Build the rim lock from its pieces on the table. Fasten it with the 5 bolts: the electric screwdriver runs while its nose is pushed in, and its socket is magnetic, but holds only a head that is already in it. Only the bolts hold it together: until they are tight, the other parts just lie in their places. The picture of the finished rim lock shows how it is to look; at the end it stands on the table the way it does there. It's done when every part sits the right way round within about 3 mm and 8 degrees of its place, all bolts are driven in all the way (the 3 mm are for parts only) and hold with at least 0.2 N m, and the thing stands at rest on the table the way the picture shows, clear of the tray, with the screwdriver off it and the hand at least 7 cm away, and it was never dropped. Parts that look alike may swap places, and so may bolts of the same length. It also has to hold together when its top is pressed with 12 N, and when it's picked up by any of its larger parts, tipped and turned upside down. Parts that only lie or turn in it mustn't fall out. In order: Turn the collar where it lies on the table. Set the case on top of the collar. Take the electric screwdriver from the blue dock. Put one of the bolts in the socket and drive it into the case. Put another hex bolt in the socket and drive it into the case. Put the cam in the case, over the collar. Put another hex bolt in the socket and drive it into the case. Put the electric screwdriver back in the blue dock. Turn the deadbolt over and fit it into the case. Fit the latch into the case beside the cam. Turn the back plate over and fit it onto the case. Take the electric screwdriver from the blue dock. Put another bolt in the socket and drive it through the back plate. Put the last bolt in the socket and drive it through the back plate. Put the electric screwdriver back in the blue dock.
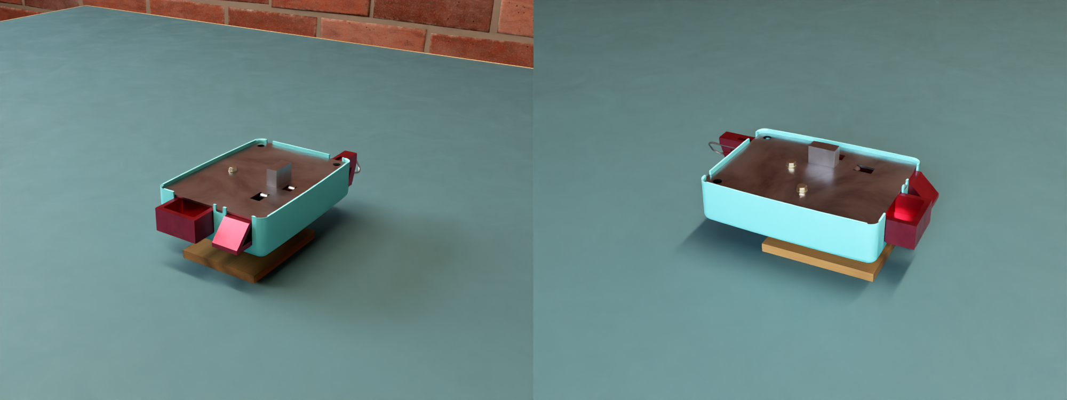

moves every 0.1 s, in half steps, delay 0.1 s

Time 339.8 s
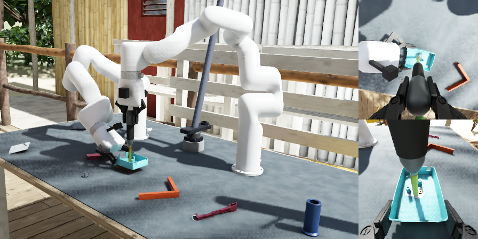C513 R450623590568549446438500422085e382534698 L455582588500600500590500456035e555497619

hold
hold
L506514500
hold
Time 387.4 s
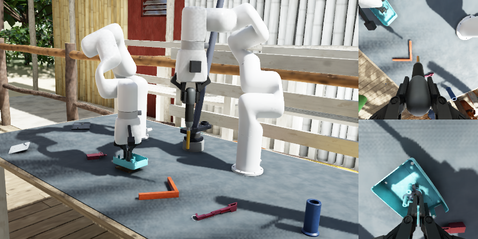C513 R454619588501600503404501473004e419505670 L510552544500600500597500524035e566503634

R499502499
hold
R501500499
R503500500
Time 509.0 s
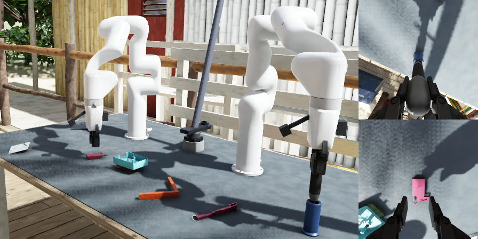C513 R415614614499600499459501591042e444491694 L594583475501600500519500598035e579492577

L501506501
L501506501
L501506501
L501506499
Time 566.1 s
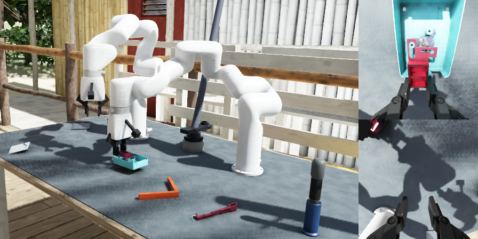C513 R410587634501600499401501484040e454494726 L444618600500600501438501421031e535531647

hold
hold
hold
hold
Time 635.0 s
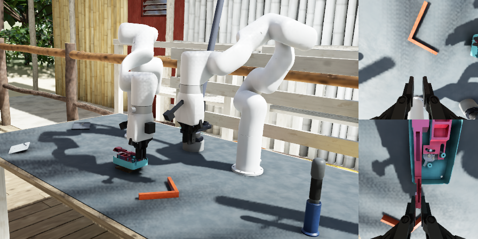C513 R467611566499600502564500577009e459503661 L512587544500600500434500575017e602496593

R500520503500500500500
hold
hold
hold
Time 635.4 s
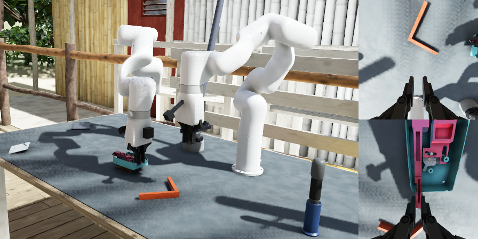C513 R467615567499600501564500577009e459504660 L512587544500600500434500575017e602496593

hold
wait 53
R500500500501498501500
R500502500
R500504500501500501500
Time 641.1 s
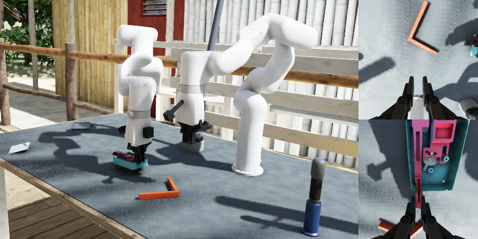C513 R467615567499600502564500577009e459504660 L512587544500600500434500575017e602496593

hold
R500502500
R499502499
hold
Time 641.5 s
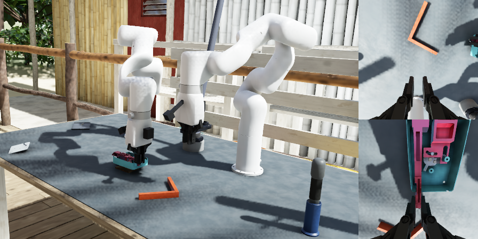C513 R467615567498600502564500577009e459504660 L512587544500600500434500575017e602496593

hold
R501500501
hold
R503500503
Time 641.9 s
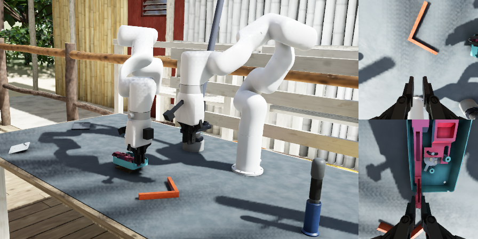C513 R467615567498600502564500577009e459504660 L512587544500600500434500575017e602496593

hold
hold
R500500500
R499500499
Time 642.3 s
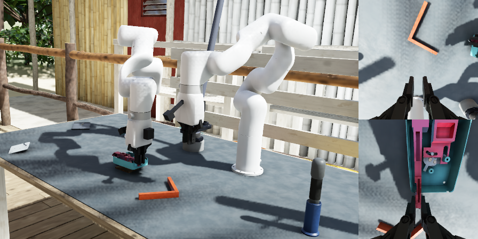C513 R467616567498600502563500577009e459504660 L512587544500600500434500575017e602496593

hold
hold
R500504500
R500508500
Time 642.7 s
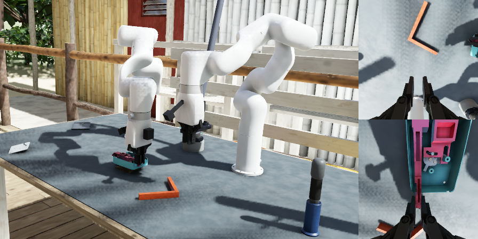C513 R467616567498600502564499577009e459504659 L512587544500600500434500575017e602496593

R500508500
R499504499
hold
hold
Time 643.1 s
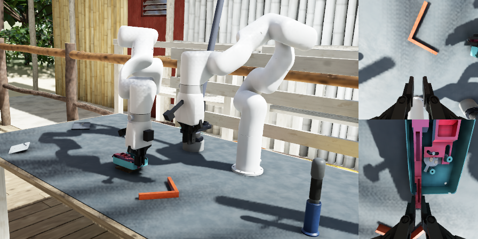C513 R467617567498600502564499577009e459505659 L512587544500600500434500575017e602496593

R499500499
R500500500
R501500501
hold
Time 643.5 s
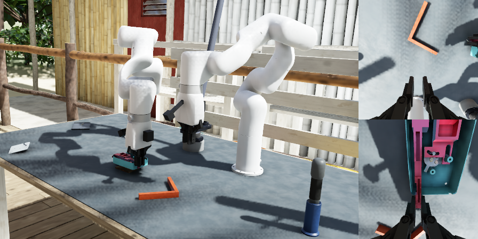C513 R467617567498600502564499577009e459505659 L512587544500600500434500575017e602496593

R503500503
R501500501
R500500500
hold
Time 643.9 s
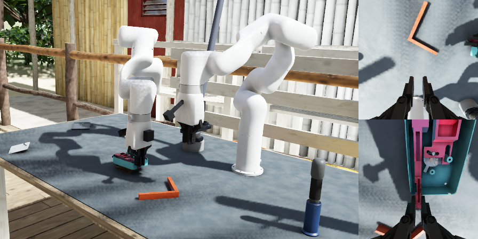C513 R467617567498600502563500577009e459505659 L512587544500600500434500575017e602496593

hold
hold
hold
hold
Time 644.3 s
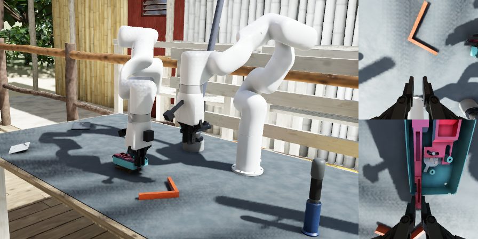C513 R467617567498600502564499577009e459505659 L512587544500600500434500575017e602496593

hold
hold
hold
hold
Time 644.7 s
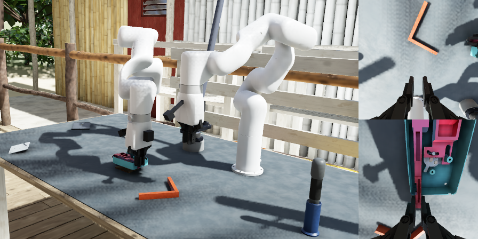C513 R467617567498600502564499577009e459505659 L512587544500600500434500575017e602496593

hold
hold
hold
hold
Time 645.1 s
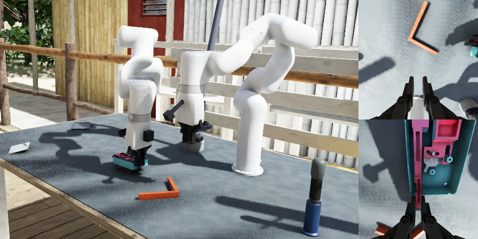C513 R467617567498600502564500577009e459505659 L512587544500600500434500575017e602496593

hold
hold
hold
hold
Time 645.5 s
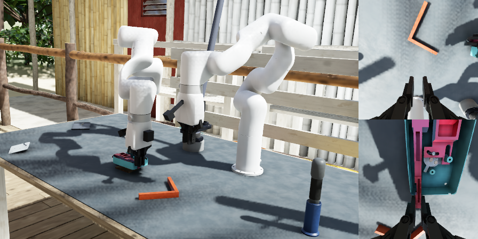C513 R467617567498600502564500577009e459505659 L512587544500600500434500575017e602496593

hold
hold
hold
hold
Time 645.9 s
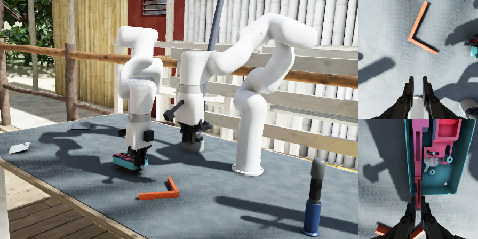C513 R467617567498600502564500577009e459505659 L512587544500600500434500575017e602496593

hold
hold
hold
hold
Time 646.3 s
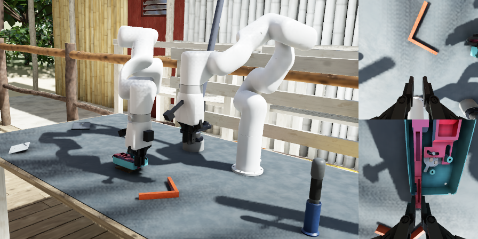C513 R467617567498600502564500577009e459505659 L512587544500600500434500575017e602496593

hold
hold
hold
hold
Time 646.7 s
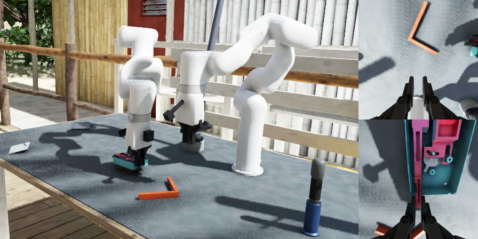C513 R467617567498600502564500577009e459505659 L512587544500600500434500575017e602496593

hold
hold
hold
hold
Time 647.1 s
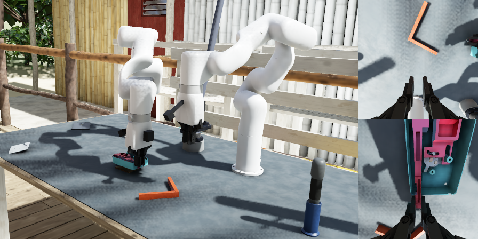C513 R467617567498600502564500577009e459505659 L512587544500600500434500575017e602496593

hold
hold
hold
hold
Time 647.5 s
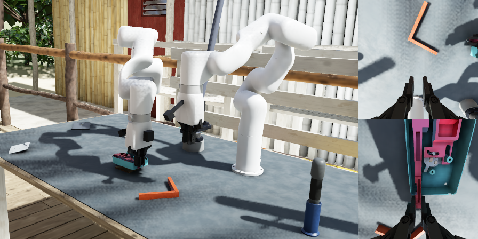C513 R467617567498600502564500577009e459505659 L512587544500600500434500575017e602496593

hold
hold
hold
hold
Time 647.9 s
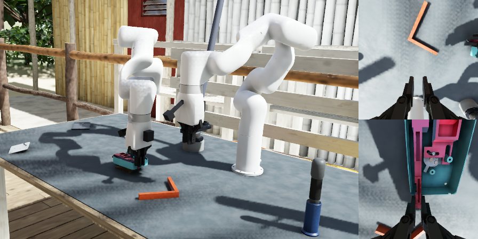C513 R467617567498600502564500577009e459505659 L512587544500600500434500575017e602496593

hold
hold
hold
hold
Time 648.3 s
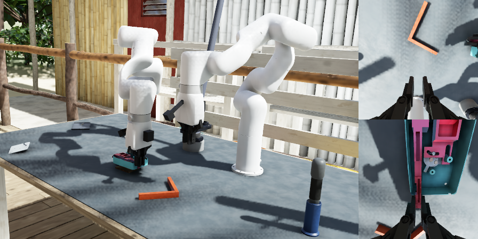C513 R467617567498600502564499577009e459505659 L512587544500600500434500575017e602496593

hold
hold
hold
hold
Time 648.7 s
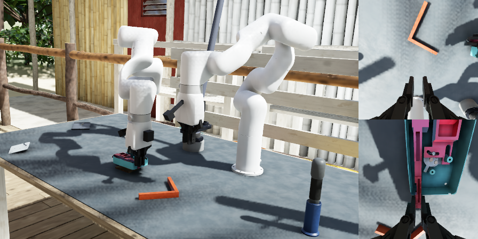C513 R467617567498600502564499577009e459505659 L512587544500600500434500575017e602496593

hold
hold
hold
hold
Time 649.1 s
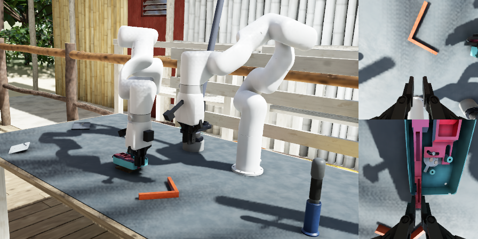C513 R467617567498600502564499577009e459505659 L512587544500600500434500575017e602496593

hold
hold
hold
hold
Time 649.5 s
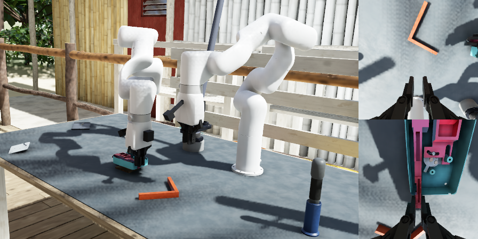C513 R467617567498600502564499577009e459505659 L512587544500600500434500575017e602496593

hold
hold
hold
hold
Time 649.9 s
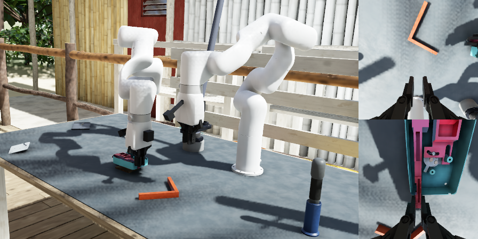C513 R467617567498600502564499577009e459505659 L512587544500600500434500575017e602496593

hold
R499500501
R499502501
R500504500
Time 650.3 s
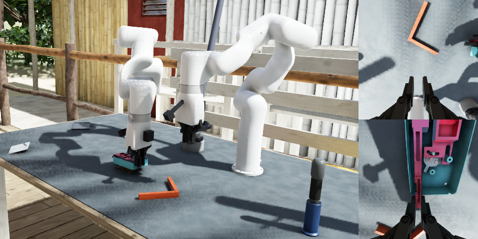C513 R467618567498600502564500577009e459505659 L512587544500600500434500575017e602496593

R500506500
R501508499
R501508499
R501508501
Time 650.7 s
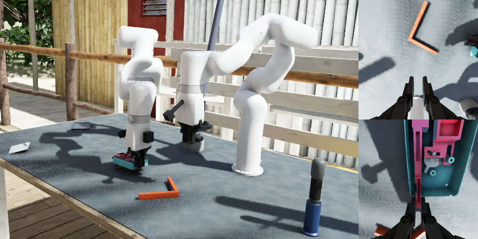C513 R467619567498600502564499577009e459505658 L512587544500600500434500575017e602496593

R500506500
R500506503
hold
hold
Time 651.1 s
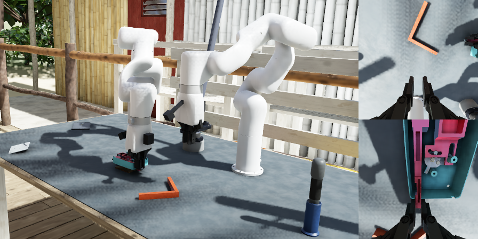C513 R467620567498600502563500577009e460506658 L512587544500600500434500575017e602496593

hold
hold
hold
hold
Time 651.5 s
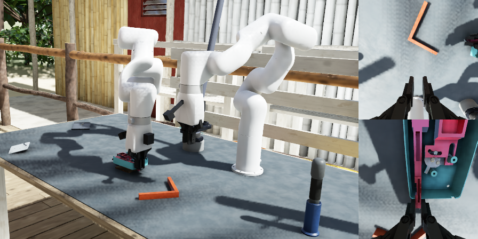C513 R467620567498600502563500577009e460506658 L512587544500600500434500575017e602496593

hold
hold
hold
hold
